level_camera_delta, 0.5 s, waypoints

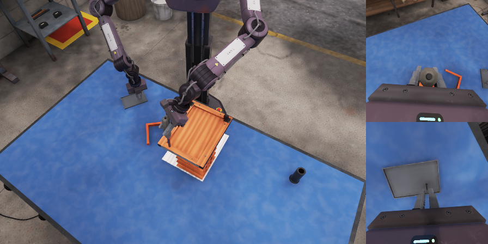R -306 1149 972, 0 100 0, 94 0 35, 10. L -110 856 550, -53 80 -27, -45 0 89, 29. Base. Camera 1186, -3 83 56, 100 4 0

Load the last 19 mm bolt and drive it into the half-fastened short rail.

R500500500500500500501 L501512501500500500471 B500500500
